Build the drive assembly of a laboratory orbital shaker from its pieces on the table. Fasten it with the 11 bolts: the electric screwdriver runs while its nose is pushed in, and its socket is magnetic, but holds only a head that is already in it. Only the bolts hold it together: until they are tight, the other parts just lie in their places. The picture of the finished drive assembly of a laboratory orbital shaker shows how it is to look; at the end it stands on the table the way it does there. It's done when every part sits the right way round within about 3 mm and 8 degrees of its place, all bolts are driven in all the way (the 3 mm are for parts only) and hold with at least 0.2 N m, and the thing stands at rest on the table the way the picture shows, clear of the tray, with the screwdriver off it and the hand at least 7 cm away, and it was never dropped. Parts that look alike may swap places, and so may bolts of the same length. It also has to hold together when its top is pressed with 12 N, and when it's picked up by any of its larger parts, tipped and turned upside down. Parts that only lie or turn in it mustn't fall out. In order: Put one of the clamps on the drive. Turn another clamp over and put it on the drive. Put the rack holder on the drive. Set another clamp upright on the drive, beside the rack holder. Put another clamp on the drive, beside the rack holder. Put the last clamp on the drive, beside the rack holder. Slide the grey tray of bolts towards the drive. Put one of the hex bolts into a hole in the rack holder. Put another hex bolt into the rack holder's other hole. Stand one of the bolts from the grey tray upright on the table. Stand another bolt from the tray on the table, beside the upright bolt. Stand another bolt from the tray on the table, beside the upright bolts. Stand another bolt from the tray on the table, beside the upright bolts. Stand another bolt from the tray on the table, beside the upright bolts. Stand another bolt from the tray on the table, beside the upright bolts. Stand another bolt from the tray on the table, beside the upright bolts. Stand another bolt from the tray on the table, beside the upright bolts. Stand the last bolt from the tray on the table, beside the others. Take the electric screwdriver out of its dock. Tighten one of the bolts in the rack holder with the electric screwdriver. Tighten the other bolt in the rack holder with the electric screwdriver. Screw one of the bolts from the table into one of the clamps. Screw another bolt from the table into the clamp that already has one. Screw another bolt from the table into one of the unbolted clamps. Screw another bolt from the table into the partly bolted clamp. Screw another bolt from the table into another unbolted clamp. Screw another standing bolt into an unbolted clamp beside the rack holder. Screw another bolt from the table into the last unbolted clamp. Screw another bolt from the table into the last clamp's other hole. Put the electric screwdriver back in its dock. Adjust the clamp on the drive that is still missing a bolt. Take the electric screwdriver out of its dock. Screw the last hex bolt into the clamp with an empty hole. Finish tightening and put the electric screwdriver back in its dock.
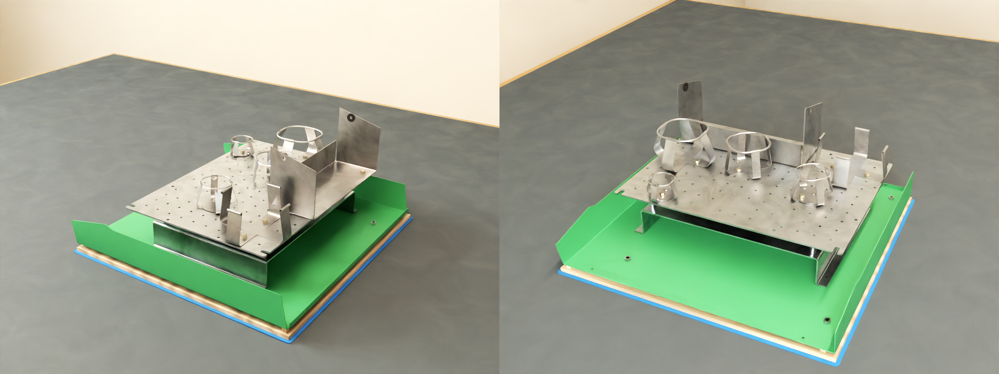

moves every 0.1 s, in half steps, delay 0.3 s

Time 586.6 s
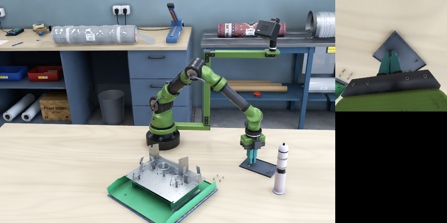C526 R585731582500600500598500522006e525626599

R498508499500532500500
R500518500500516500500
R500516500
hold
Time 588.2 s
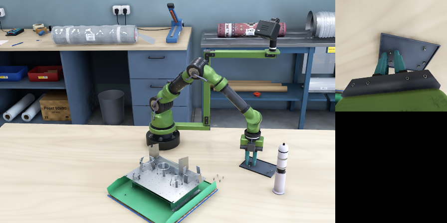C526 R584733582500600500596500472021e527626601

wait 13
R500492500
R500486500504500499500
R501488502514500495500
R501496504525500492504
R503500505534500490500
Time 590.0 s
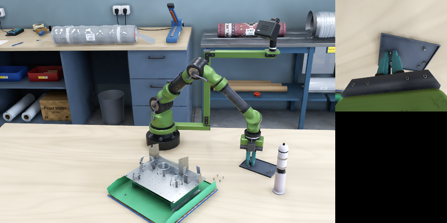C526 R584733582500600500596500472011e527626601

R505498505538500489500
R504498507538498489500
R502498507538498489500
R503498505539500488500
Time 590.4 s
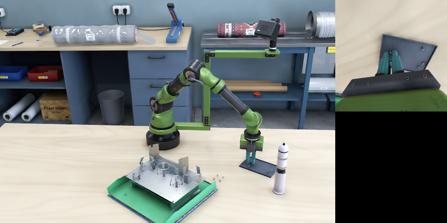C526 R585731583505599516596500472011e523628595

R503496505539500488500
R503496505538498489500
R502496507538498489500
R503496505538500489500
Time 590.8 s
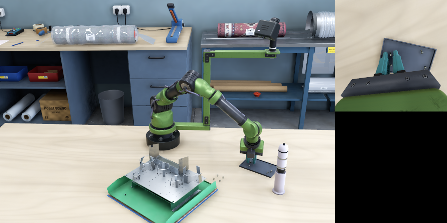C526 R585731584512589543596500473015e519636584

R501494502538500489500
R501492502538498489500
R501492504538498489500
R501494504531500492500
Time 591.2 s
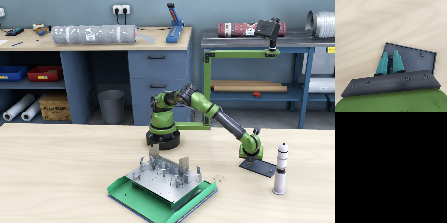C526 R586730585519572566596500473015e516647575

R502496501524500494500
hold
R499500502504500499500
hold
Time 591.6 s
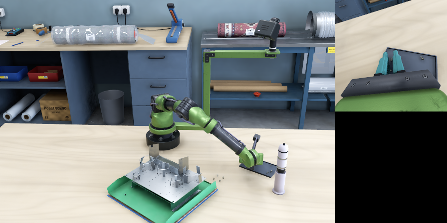C526 R586728586523551583597500474015e514659570

R500500500
hold
hold
hold
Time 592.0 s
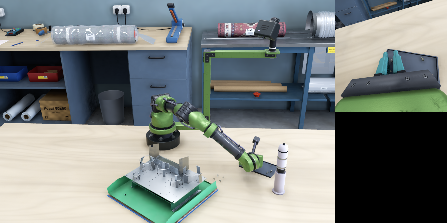C526 R586728586523546586597500474015e514662569

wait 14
R500500500500500500496
R498504501
R493510502500502500500
R496514501
R498512499
R500508500
hold
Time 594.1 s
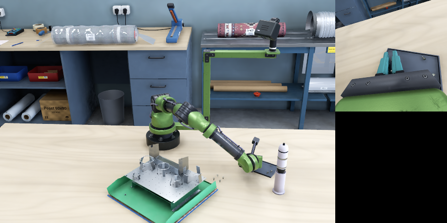C526 R585729587524546586596500473011e514662569

hold
hold
hold
hold
hold
R500500500500500500489
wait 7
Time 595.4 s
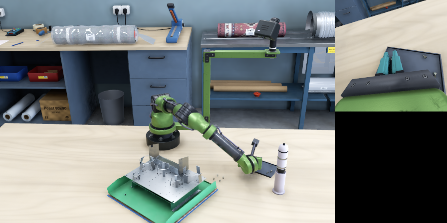C526 R585730586524546586596500473011e514663569

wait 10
R500498500
R500486500
R499472498
R488458493489500503500
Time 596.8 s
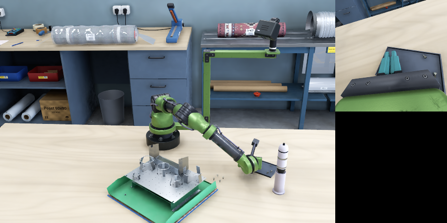C526 R585730586524546586596500473006e514663569

R472452488478500506500
R455466482464500509500
R441490480455498513500
R428506475443498518500
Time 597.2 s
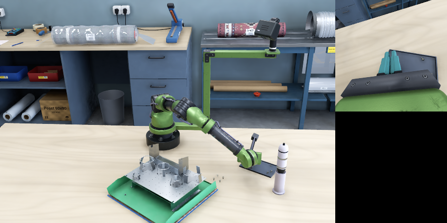C526 R584724585523551583596500473006e513657570

R420512468435498520500
R415512463431498519500
R413508462430498521500
R414504465430500521500
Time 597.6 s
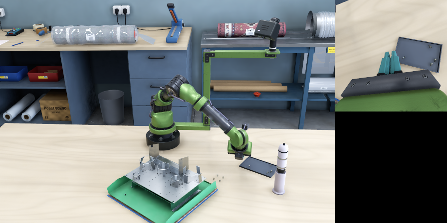C526 R570722581516579559596500474006e506636578

R416504465433500519500
R427508472444498516500
R443514481455498513500
R464528488469500508500
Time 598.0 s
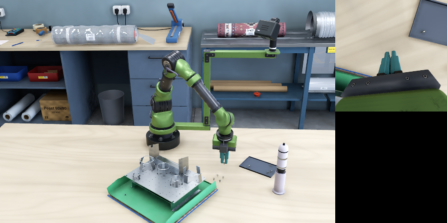C526 R552724573503599512597500474006e503617598

R481542495482500506500
R492540498
R498528499
R500516500
